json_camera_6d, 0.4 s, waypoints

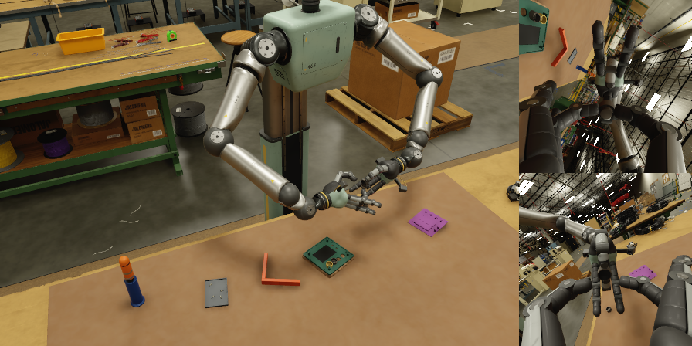R 345 39 1478, 86 -32 40, 48 78 -41, 35, tips 0 -27 129, 23 98 133, 0 26 131, -23 101 131. L 360 35 1489, -84 39 -38, 14 -52 -84, 18, tips 0 20 129, 23 -78 145, 0 -16 130, -23 -78 145. Base. Camera 1190, -5 -81 -59
{"right": {"position": [0.345, 0.039, 1.478], "rotation": [0.184, -0.540, -0.822, 0.477, 0.780, -0.406], "gripper": 0.035, "thumb": [0.000, -0.027, 0.129], "index": [0.023, 0.098, 0.133], "middle": [0.000, 0.026, 0.131], "ring": [-0.023, 0.101, 0.131]}, "left": {"position": [0.360, 0.035, 1.489], "rotation": [0.532, 0.754, -0.384, 0.138, -0.525, -0.840], "gripper": 0.018, "thumb": [0.000, 0.020, 0.129], "index": [0.023, -0.078, 0.145], "middle": [0.000, -0.016, 0.130], "ring": [-0.023, -0.078, 0.145]}, "base": [0.000, 0.000, 0.000]}

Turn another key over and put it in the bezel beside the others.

{"right": {"position": [0.367, 0.032, 1.492], "rotation": [0.188, -0.547, -0.816, 0.483, 0.775, -0.408], "gripper": 0.036, "thumb": [0.000, -0.027, 0.129], "index": [0.023, 0.102, 0.129], "middle": [0.000, 0.026, 0.130], "ring": [-0.023, 0.103, 0.129]}, "left": {"position": [0.360, 0.035, 1.489], "rotation": [0.532, 0.755, -0.384, 0.139, -0.525, -0.840], "gripper": 0.003, "thumb": [0.000, 0.017, 0.127], "index": [0.023, -0.078, 0.145], "middle": [0.000, -0.010, 0.128], "ring": [-0.023, -0.078, 0.145]}, "base": [0.000, 0.000, 0.000]}
